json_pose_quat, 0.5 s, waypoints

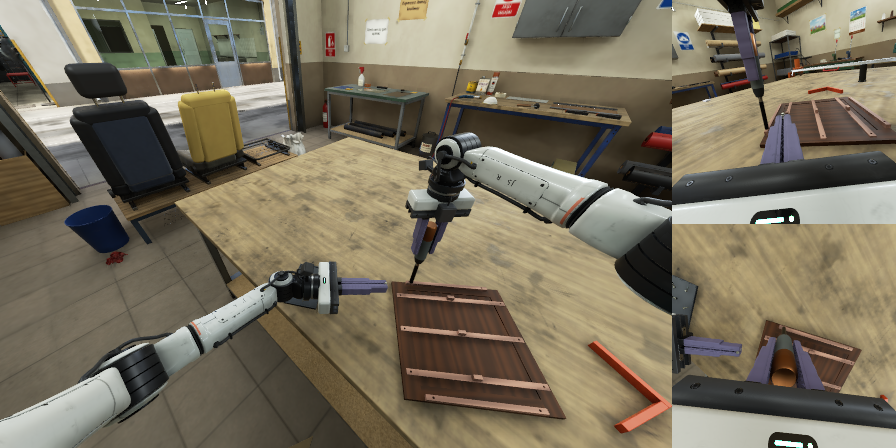R 609 -124 925, 2 0 -100, 25 -97 0, 30. L 529 -31 844, 25 -97 -7, -97 -25 -1, 2. Base. Camera 154 17 1339, 77 15 -62, 20 -98 0
{"right": {"position": [0.609, -0.124, 0.925], "rotation": [0.001, -0.992, -0.127, -0.009], "gripper": 0.030}, "left": {"position": [0.529, -0.031, 0.844], "rotation": [0.416, 0.577, -0.451, 0.539], "gripper": 0.002}, "base": [0.000, 0.000, 0.000]}

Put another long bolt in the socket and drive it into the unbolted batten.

{"right": {"position": [0.591, -0.104, 0.923], "rotation": [-0.075, -0.987, -0.123, -0.065], "gripper": 0.000}, "left": {"gripper": 0.000}}
